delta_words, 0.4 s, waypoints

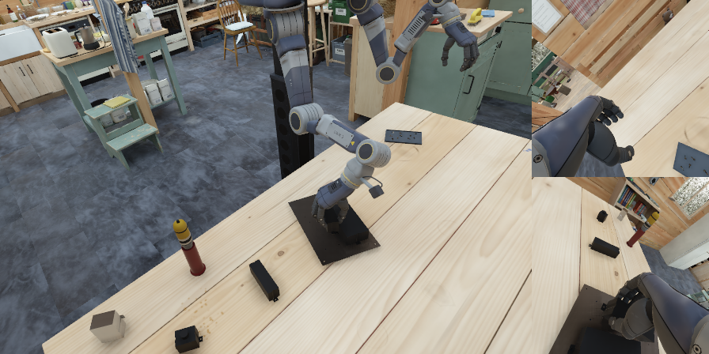R 110 703 645, 0 100 -1, -99 0 -12, 27, tips 15 23 124, 21 65 126, 3 66 125, -12 66 122, -28 61 109. L 626 480 1145, 0 100 0, -53 0 85, 54, tips 15 -12 124, 21 -81 125, 4 -81 126, -13 -82 122, -27 -84 109. Base. Camera 1562, -7 62 78, 99 12 0

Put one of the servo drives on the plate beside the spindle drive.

R left 6 down 26 near 2 tipaway 0 close 15t501532489i499482494m501490496r500496499l500500500 L left 1 tipaway 0 open 1t500500500i499500500r500500500 B500499500
